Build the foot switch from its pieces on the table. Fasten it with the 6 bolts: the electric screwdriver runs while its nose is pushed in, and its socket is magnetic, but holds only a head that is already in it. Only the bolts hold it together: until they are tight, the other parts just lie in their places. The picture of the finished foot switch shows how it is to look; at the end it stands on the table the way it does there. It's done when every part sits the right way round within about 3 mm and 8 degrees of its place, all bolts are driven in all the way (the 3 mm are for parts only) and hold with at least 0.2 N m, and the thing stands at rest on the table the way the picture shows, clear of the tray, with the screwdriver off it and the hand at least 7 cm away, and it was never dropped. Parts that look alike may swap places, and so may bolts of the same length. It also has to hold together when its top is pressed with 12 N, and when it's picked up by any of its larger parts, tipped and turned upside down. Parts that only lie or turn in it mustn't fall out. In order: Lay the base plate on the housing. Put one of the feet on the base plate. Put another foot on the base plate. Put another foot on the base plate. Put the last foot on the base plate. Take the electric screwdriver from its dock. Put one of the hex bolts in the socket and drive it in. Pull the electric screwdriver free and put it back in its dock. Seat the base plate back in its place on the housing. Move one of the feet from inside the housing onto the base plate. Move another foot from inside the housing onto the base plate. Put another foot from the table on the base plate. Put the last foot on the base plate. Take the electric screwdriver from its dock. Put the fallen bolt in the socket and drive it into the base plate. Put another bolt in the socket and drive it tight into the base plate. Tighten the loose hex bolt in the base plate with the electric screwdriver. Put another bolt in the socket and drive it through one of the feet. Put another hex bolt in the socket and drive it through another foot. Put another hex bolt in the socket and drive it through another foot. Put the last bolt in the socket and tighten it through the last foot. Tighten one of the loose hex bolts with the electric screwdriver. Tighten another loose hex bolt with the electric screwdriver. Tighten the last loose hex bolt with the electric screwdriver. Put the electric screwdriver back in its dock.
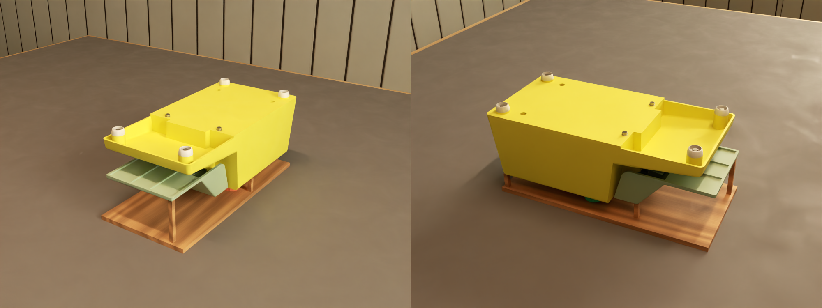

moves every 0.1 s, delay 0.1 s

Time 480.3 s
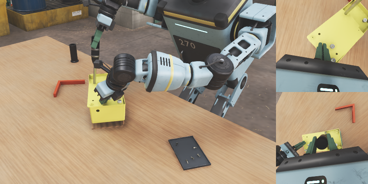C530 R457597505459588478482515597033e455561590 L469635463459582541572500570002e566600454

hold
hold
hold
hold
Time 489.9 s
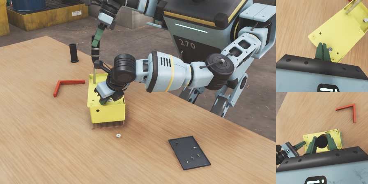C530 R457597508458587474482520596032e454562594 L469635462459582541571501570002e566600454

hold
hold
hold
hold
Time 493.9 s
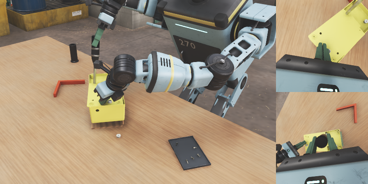C530 R457597509457586471481522596033e454562596 L468635462458581541571501570002e566600454

hold
hold
hold
hold
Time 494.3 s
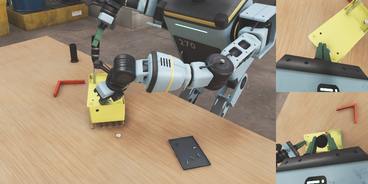C530 R457597509457586471481523595033e454562596 L468635462458581541571501570002e566600454

hold
hold
hold
R499505506498501497490
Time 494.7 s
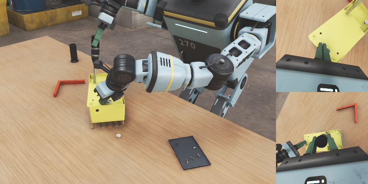C530 R457597509458586471481523595033e453562596 L468635462458581541571501570002e566600454

R498505506497501497490
R498505506497500497490
hold
hold
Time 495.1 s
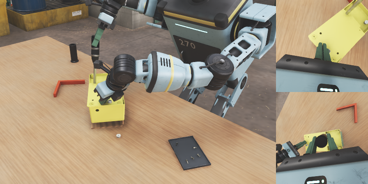C530 R457597509457586471481523595033e453562596 L468635462459581541571501570002e566600454

hold
hold
hold
hold
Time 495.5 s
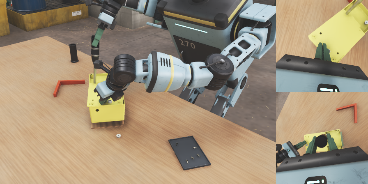C530 R457597509457585471481523595033e453562596 L468635462459581541571501570002e566600454

hold
hold
hold
hold
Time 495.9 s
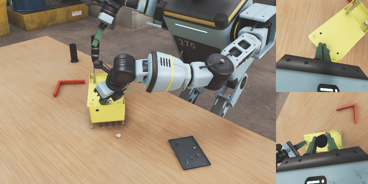C530 R457597509457585471481523595033e453562596 L468635462459581541571501570002e566600454

hold
hold
hold
hold
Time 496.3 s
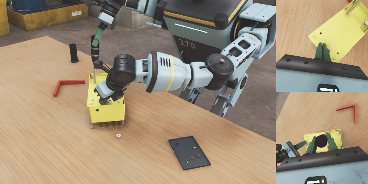C530 R457597509457585471481523595033e453562596 L468635462458581541571501570002e566600454

L502522498
hold
hold
hold
